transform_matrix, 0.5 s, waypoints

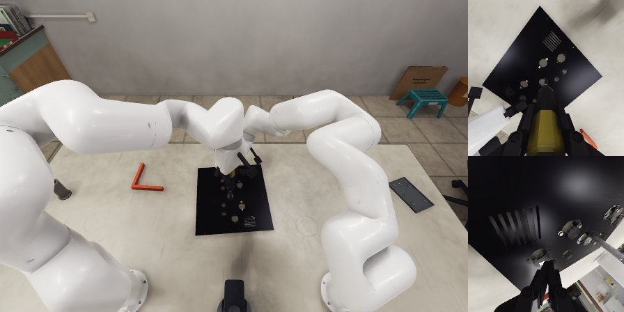R 511 18 45, -46 40 -79, -88 -7 48, 6. L 384 15 191, 0 0 -100, -74 68 0, 33. Camera -82 0 806, 66 0 -75, 0 -100 0
right matrix: -0.137 -0.877 -0.460 0.511 -0.915 -0.066 0.399 0.018 -0.380 0.475 -0.794 0.045; gripper: 0.006
left matrix: -0.676 -0.737 0.001 0.384 -0.737 0.676 0.000 0.015 -0.001 -0.001 -1.000 0.191; gripper: 0.033

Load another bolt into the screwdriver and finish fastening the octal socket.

right matrix: -0.139 -0.871 -0.472 0.506 -0.917 -0.067 0.393 0.017 -0.374 0.488 -0.789 0.037
left matrix: -0.676 -0.737 0.002 0.384 -0.737 0.676 -0.001 0.014 -0.001 -0.002 -1.000 0.199; gripper: 0.000
